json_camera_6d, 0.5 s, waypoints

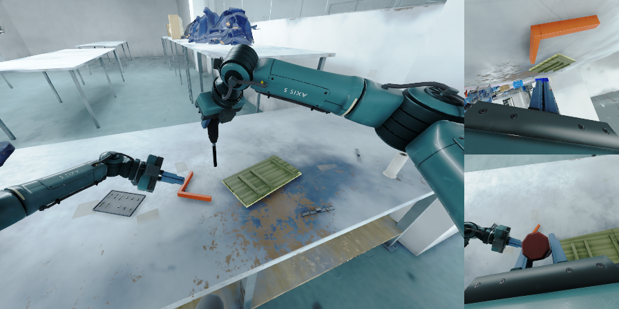R -62 -94 508, -37 32 87, 83 -32 46, 30. L -178 90 601, 88 30 38, 12 -90 41, 2. Base. Camera 1277, 0 -82 -57
{"right": {"position": [-0.062, -0.094, 0.508], "rotation": [-0.430, -0.890, 0.148, 0.825, -0.322, 0.463], "gripper": 0.030}, "left": {"position": [-0.178, 0.090, 0.601], "rotation": [-0.468, 0.313, 0.827, 0.125, -0.902, 0.412], "gripper": 0.002}, "base": [0.000, 0.000, 0.000]}

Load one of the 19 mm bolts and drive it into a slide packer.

{"right": {"position": [-0.062, -0.094, 0.507], "rotation": [-0.430, -0.891, 0.147, 0.825, -0.322, 0.463], "gripper": 0.000}, "left": {"position": [-0.089, 0.070, 0.600], "rotation": [-0.161, 0.791, 0.590, -0.240, -0.612, 0.754], "gripper": 0.000}, "base": [0.000, 0.000, 0.000]}
